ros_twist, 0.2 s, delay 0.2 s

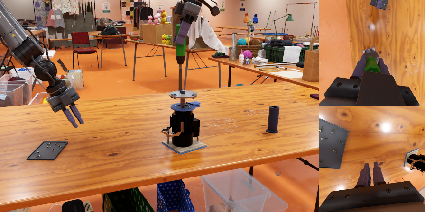R 147 -269 870, 19 37 -91, 2 92 38, 14. L 317 46 1149, -16 -30 -94, -88 48 -1, 37. Base. Camera 1160 -602 1236, -79 53 -29, 56 83 -1

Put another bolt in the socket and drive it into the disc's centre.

right_twist: {linear: {x: -0.038, y: -0.078, z: -0.033}, angular: {x: -0.49, y: -0.20, z: 0.44}}
right_gripper: {position: 0.018}
left_twist: {linear: {x: 0.000, y: 0.000, z: 0.000}, angular: {x: 0.00, y: 0.00, z: 0.00}}
left_gripper: {position: 0.000}
cmd_vel: {linear: {x: 0.000, y: 0.000}, angular: {z: 0.00}}
